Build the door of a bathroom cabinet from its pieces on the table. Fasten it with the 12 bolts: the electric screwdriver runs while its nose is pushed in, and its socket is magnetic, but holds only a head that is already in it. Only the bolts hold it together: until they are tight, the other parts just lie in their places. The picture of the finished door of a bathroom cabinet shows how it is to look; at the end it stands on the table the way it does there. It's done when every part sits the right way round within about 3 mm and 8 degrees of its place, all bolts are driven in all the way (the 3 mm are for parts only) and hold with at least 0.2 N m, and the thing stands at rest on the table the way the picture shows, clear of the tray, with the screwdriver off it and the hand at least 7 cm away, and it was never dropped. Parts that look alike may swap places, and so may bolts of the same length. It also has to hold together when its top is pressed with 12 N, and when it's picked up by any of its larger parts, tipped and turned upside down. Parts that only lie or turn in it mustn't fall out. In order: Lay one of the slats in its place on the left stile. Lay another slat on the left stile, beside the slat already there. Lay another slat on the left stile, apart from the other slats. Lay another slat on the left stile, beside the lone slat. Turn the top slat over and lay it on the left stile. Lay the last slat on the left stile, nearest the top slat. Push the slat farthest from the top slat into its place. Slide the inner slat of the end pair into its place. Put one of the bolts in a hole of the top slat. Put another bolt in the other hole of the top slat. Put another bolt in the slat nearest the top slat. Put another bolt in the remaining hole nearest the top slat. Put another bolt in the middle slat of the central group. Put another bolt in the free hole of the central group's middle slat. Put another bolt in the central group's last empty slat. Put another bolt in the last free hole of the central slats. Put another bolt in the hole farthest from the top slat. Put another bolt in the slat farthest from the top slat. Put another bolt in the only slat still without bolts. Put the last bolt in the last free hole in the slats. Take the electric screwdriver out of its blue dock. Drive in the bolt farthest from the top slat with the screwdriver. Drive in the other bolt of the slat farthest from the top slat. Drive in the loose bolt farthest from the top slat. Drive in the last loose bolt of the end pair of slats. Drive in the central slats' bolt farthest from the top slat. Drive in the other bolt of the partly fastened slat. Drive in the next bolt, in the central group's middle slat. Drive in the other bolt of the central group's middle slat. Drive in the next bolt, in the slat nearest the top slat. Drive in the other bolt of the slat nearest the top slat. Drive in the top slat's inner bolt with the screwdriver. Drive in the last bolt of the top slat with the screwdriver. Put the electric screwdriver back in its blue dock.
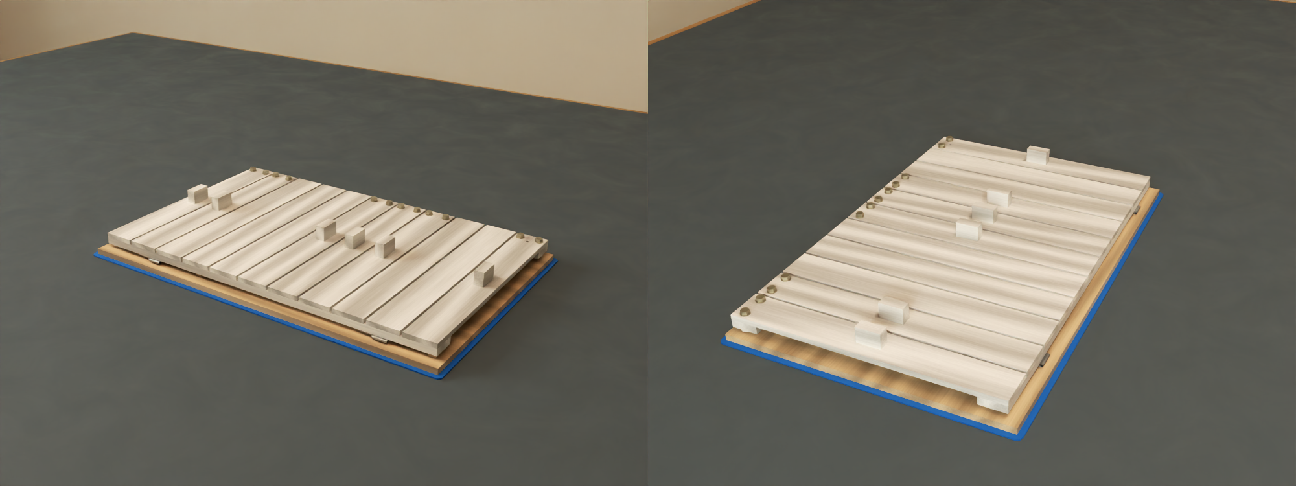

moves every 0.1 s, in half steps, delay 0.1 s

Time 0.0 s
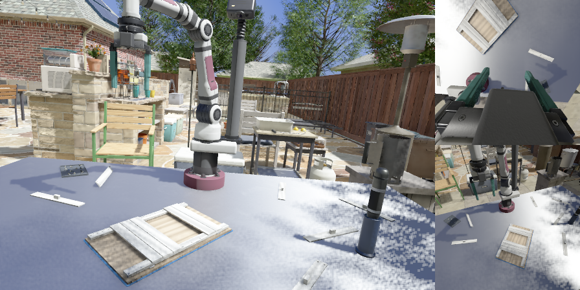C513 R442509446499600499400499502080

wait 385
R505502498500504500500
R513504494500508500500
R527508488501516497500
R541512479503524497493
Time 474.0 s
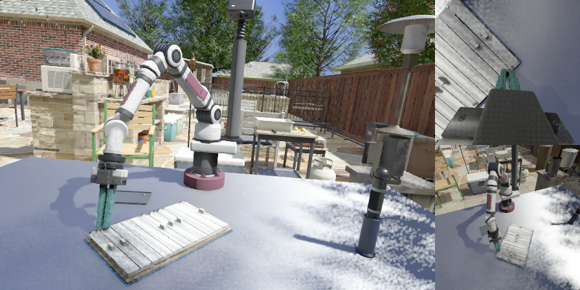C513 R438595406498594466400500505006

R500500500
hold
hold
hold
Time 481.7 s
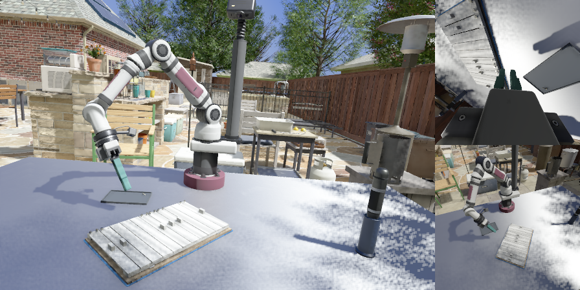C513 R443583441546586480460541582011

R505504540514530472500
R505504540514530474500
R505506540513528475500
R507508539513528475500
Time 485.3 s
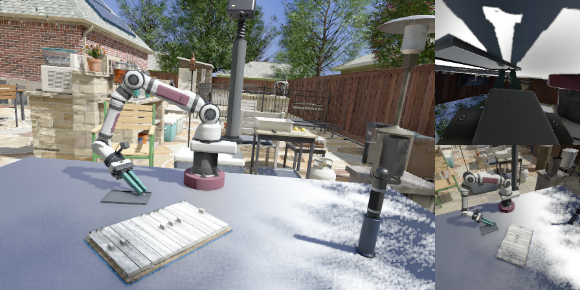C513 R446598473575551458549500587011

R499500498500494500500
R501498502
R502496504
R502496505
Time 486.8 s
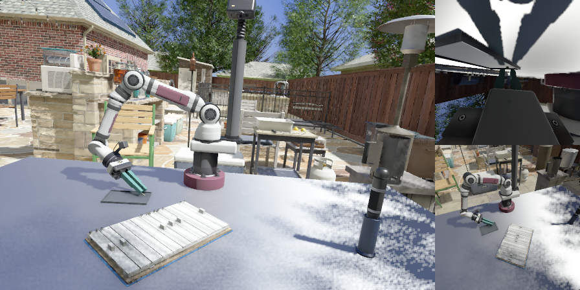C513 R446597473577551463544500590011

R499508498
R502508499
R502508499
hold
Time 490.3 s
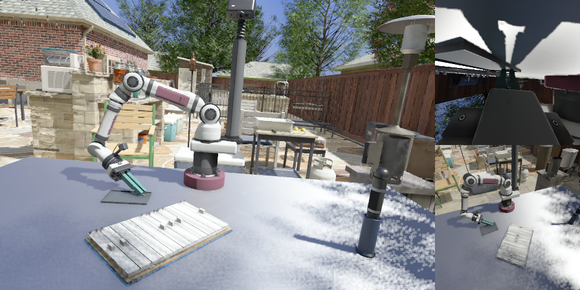C513 R446599472578551463543500590006

R501480493500500504500
R500472480503498512500
R500468467505496520500
R499468454506492528500
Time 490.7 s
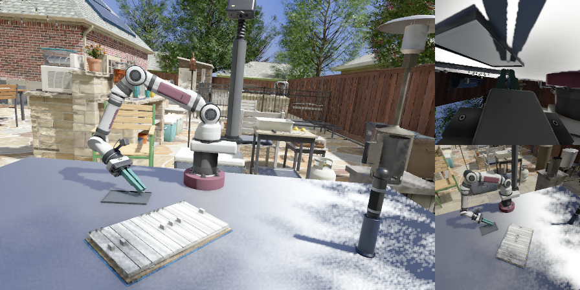C513 R446594470574557465542501591006

R499470445508492532500
R499472439509492535500
R497476435508492538500
R495478436508492538500
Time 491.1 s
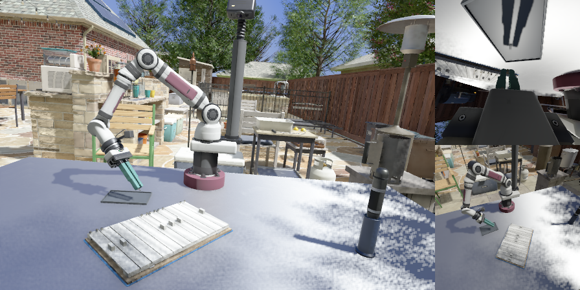C513 R446588458560575473535505593006

R494482439508492536500
R496486438506492537500
R495490436507492539500
R495492436509492540500
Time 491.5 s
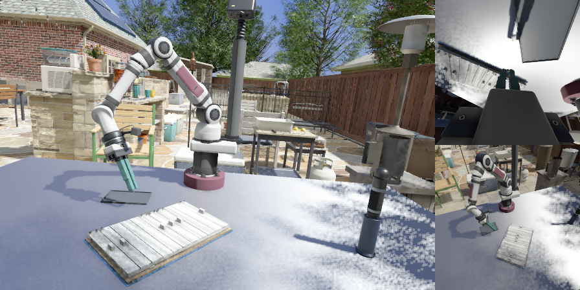C513 R445585445540590481528508596006

R494494437508492538500
R494498437508490538500
R493502435508490538500
R495506434508492538500
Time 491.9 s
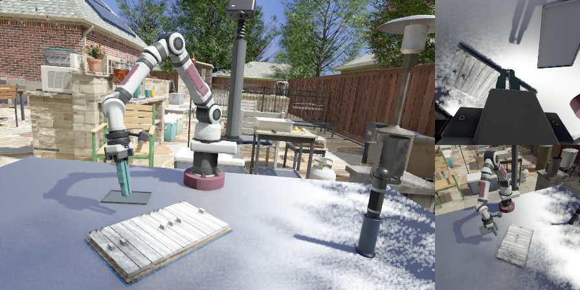C513 R444584432515598490519507598006

R495510436507492539500
R494512437507490541500
R494516437509490540500
R493522440508492536500
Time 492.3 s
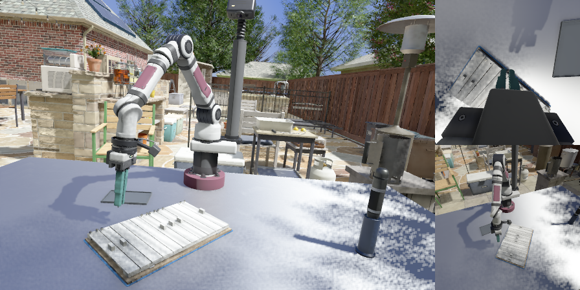C513 R443586419488599496511505599006

R491526447506492532500
R494526459504494524500
R497526473504496518500
R496522486
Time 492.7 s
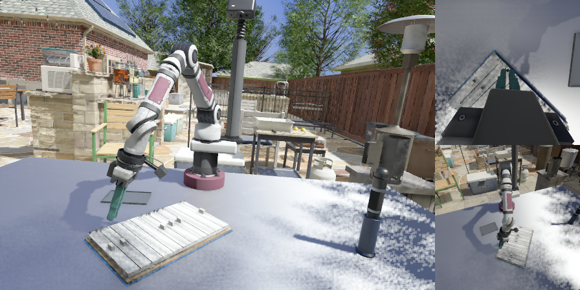C513 R442590409469595499506502600006

R498516496
hold
hold
hold
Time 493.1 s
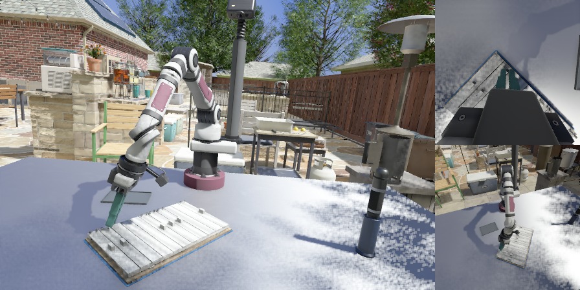C513 R442593408466594499505502600006

R498500501
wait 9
R498502501
R499504503
R499506503
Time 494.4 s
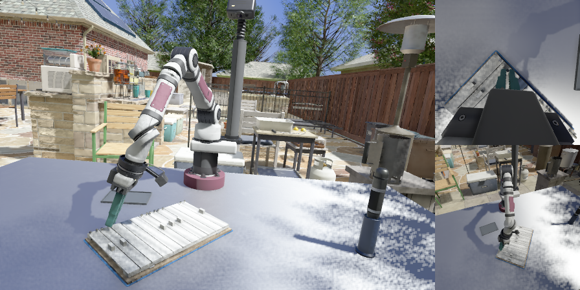C513 R442593408467594500505502600006

R500506500
R500506500
R500506500
hold
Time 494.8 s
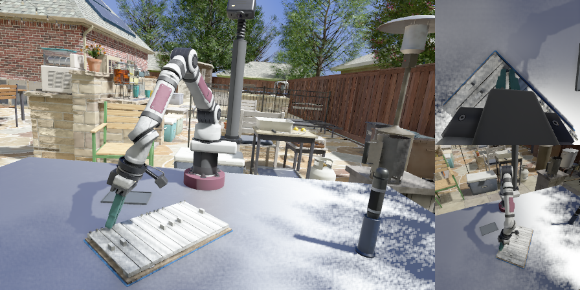C513 R442594408467594500505502600006

hold
hold
hold
hold
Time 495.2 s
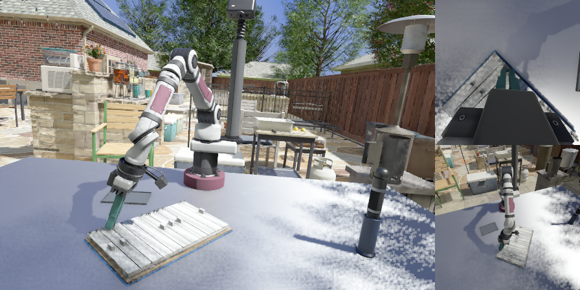C513 R442595408467594500505502600006

hold
R500502500500500500514
R500502500500500500505
hold
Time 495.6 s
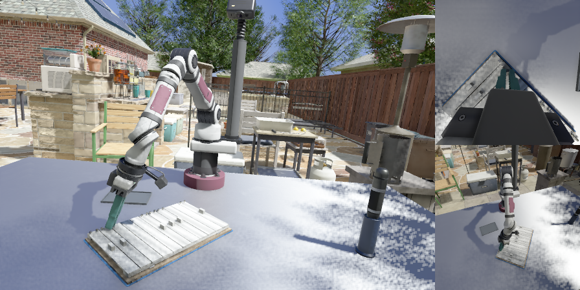C513 R442595408467594500505502600010

hold
hold
hold
hold
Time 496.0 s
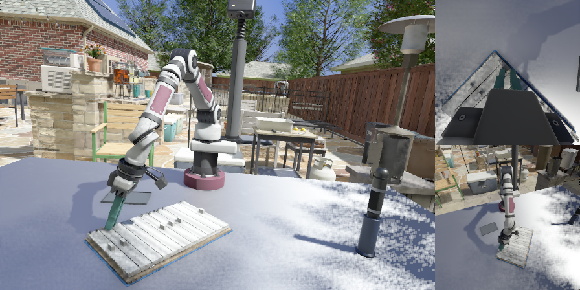C513 R442595408467594500505502600011

hold
hold
hold
hold
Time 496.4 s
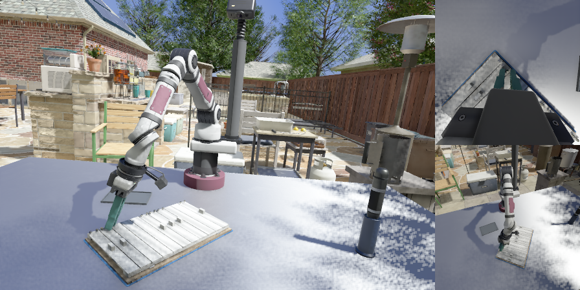C513 R442595408467594500505502600011

hold
hold
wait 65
R500496500
R502490499
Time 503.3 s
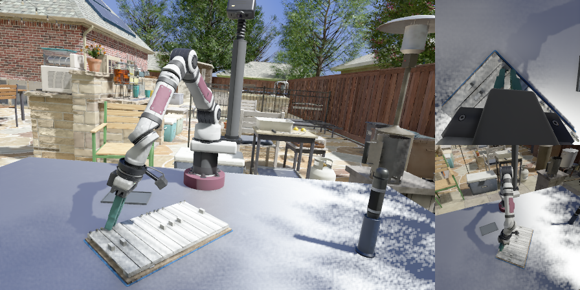C513 R442595408467594500505502600011

R504482500498498501500
R519474503499492503500
R536464501501484502504
R558456502500476500500
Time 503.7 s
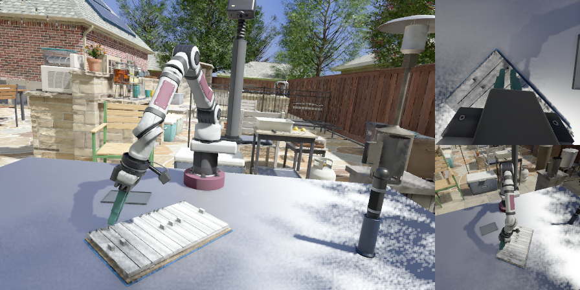C513 R444591408466594498501503600011

R576452503500468500509
R588454506498464501500
R595454506498460501505
R597458507500460500500
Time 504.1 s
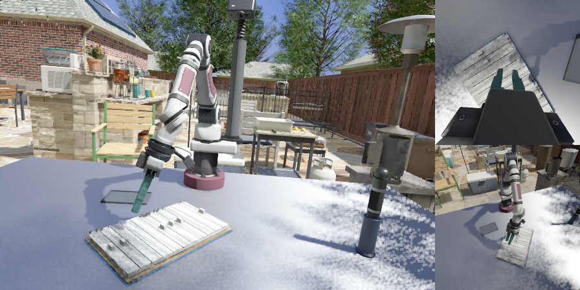C513 R460581409466593488479504598025

R599460506500460500505
R596462505500460500500
R596464503500460500505
R596466505500460500500
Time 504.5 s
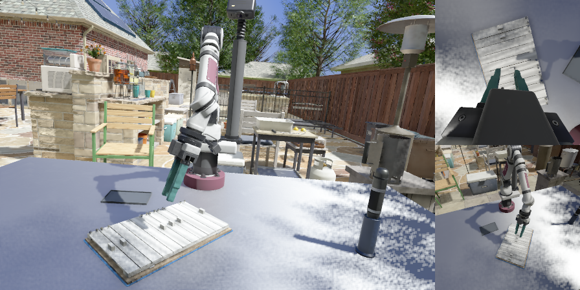C513 R480573410469593478452505588035

R599468506500460500506
R599470506500460500500
R599474506500458500505
R599476506500458500500
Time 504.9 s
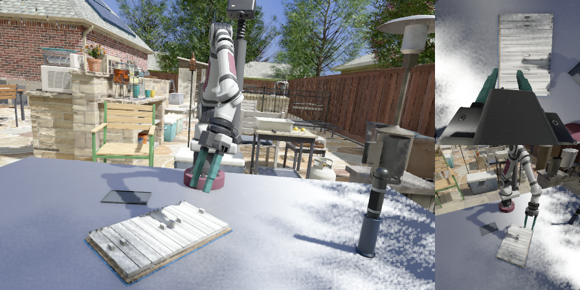C513 R500566411475592470429504571046

R599476506500458500505
R601476505499460498500
R599480506499460498505
R600482507499458498500
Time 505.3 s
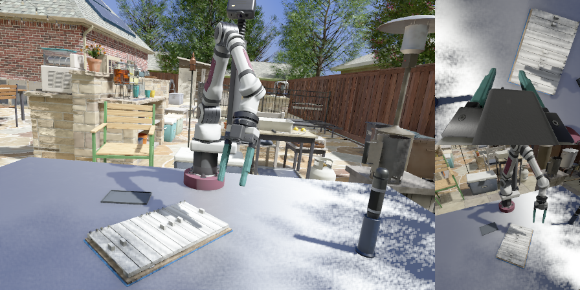C513 R520561412484592463412504548056

R600484507498458501500
R602484507498458501500
R602488507500458500500
R602490507499460498500
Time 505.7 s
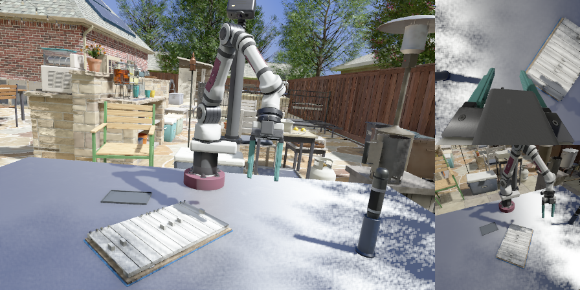C513 R540558414493591459402502521056

R602490507499460498500
R604490506497458499500
R604492508498458501500
R603496508500458500500
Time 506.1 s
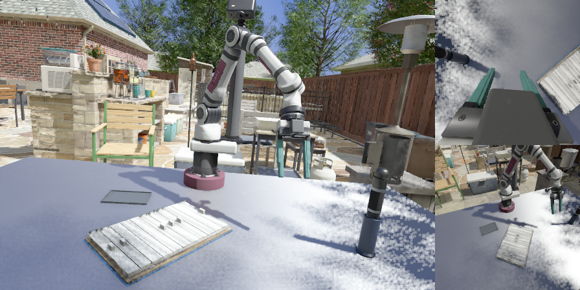C513 R561556415504590458400502493056

R600496507499458498500
R600498507497458499500
R601500509497458499500
R600506507500460500500
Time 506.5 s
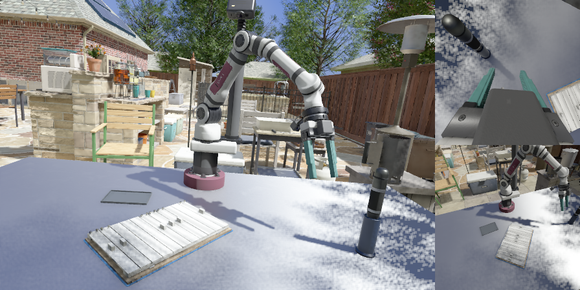C513 R581555417515590460406500465056

R596510503500462500500
R586518492499470498500
R573526478499478498500
R558530467499486498500
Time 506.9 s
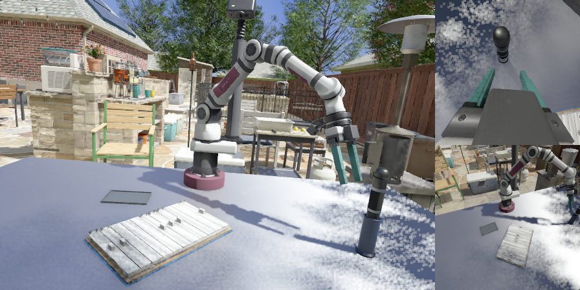C513 R599558417523590464417499445056

R544530461
R531524462
R521518473
R510510484
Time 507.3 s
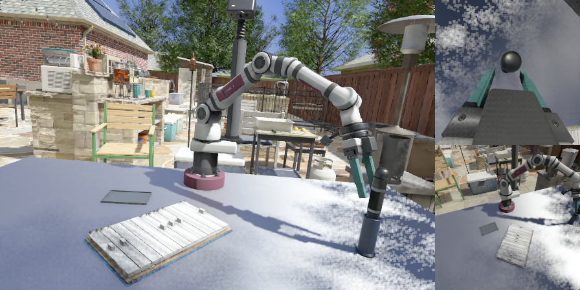C513 R607563410524591465419499441056

hold
hold
hold
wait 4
R502500499
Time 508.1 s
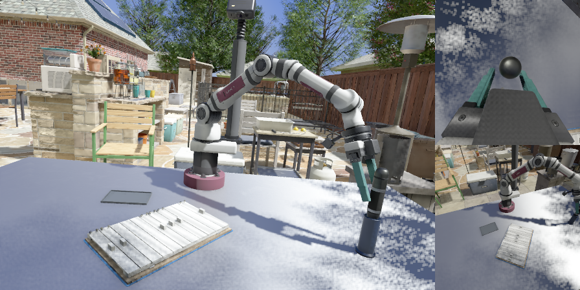C513 R608564409525590465419499441056

R505504496
R507508490
R510512484497500499500
R513512481
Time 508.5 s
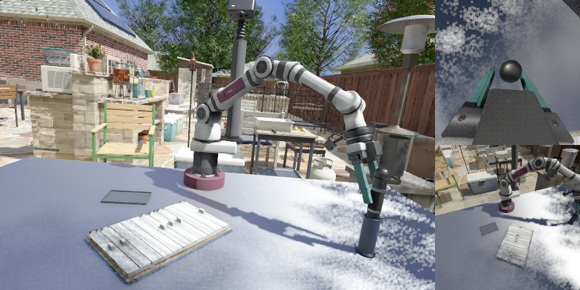C513 R610565407525590464419499441056

R510510484
R506506489
hold
R501500497
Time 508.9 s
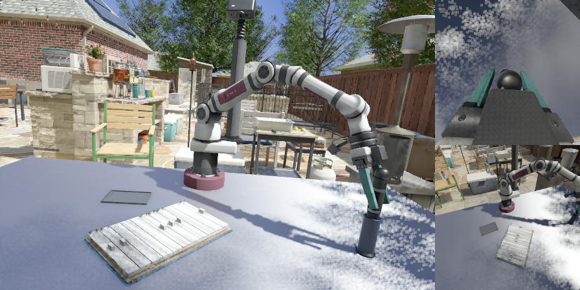C513 R611567405525590464419499441056

hold
R502500499500500500460
R502500499500500500460
R500500500500500500460
R500500500500500500462
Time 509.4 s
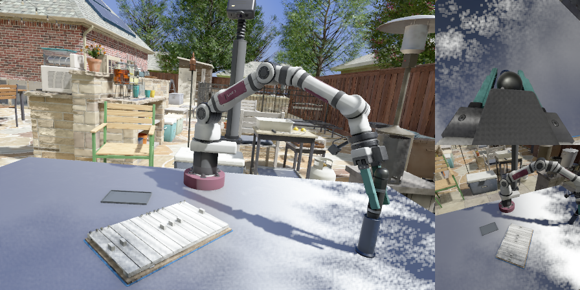C513 R611567404525590464419499441038

hold
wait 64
R500496500
R500488500
R498470501
